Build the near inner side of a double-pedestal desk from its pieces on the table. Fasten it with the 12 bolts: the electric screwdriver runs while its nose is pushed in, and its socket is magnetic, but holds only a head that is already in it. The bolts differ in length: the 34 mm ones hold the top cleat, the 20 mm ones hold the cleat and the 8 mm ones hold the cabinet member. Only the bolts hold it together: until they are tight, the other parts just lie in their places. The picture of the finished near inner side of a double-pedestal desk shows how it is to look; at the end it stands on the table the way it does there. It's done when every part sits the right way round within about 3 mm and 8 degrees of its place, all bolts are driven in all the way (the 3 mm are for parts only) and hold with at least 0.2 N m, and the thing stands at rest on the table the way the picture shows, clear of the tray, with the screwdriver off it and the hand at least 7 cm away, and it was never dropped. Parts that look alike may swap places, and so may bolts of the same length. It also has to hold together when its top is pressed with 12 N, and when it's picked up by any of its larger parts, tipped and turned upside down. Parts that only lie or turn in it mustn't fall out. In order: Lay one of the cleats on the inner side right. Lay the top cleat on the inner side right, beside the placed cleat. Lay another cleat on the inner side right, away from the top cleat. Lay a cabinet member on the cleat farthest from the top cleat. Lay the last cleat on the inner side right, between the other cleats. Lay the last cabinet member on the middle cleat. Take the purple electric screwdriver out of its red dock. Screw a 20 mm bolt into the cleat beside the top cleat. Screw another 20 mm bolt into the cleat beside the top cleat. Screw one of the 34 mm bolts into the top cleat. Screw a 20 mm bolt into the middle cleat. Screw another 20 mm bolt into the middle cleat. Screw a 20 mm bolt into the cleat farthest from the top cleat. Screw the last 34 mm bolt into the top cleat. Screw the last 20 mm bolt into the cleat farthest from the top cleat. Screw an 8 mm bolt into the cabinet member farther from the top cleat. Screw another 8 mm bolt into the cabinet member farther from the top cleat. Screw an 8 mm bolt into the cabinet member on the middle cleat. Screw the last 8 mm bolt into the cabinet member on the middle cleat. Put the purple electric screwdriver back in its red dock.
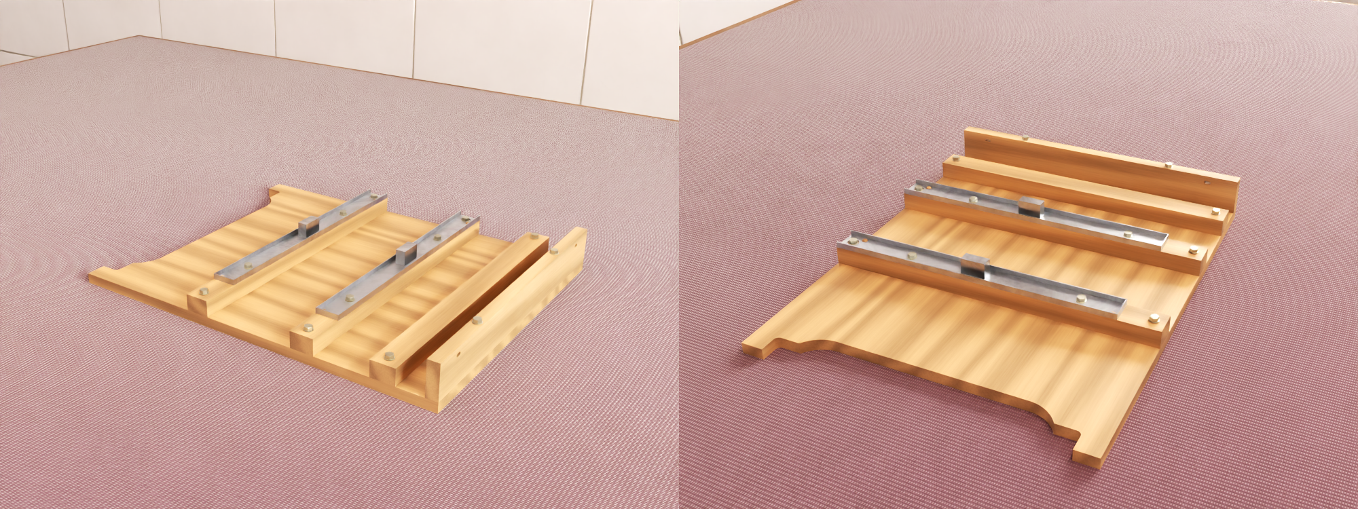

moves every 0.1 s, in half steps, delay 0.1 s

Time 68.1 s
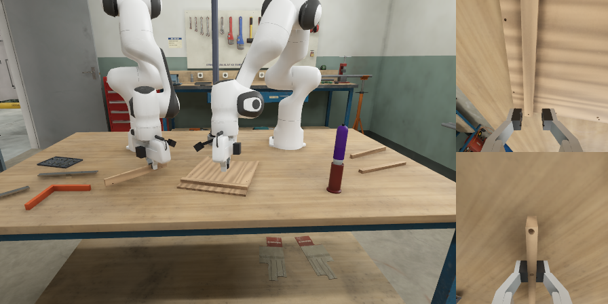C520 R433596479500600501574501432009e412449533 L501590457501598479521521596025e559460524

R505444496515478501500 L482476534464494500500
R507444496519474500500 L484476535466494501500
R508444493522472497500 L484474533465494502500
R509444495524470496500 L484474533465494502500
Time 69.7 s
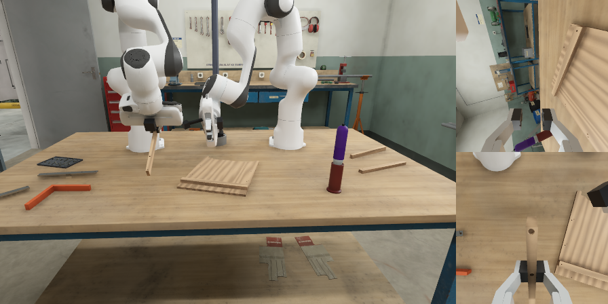C520 R440562476497585553600500507009e409446539 L486567482503533405504594533025e547451551

R510478499521478482500 L485474530465498503500e463514517
R512478498521478482500 L487478517469498502500
R512480498523478480500 L490484501475498502500
R512484498523480480500 L496490482484498501500
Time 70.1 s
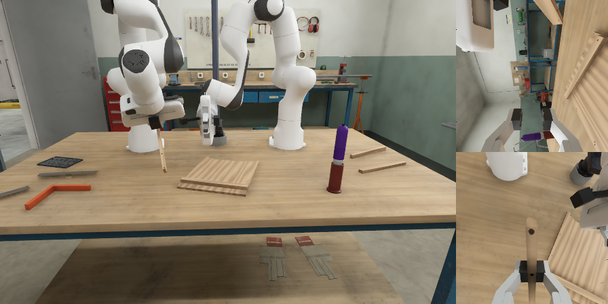C520 R443557475497574567595482524009e411449531 L482561488503506400501600506025e540455554

R511486496523480480500 L497496473490498501500
R512490498522480478500 L499498473
R514492497521482476500 L500500481499500498500
R513492495523484475500
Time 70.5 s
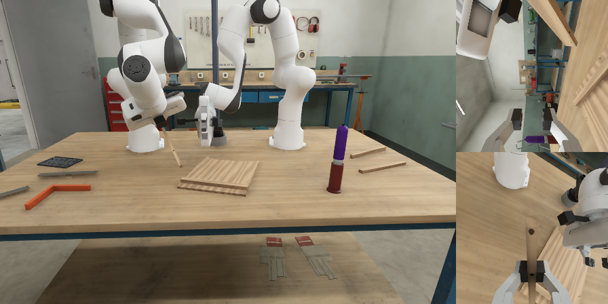C520 R445554475497563577586463534009e413453524 L482560483504500400499600500025e538456553

R511494496524484477500
R509496497521484476500 L500500500
R512498498521486474500
R512500498521486474500
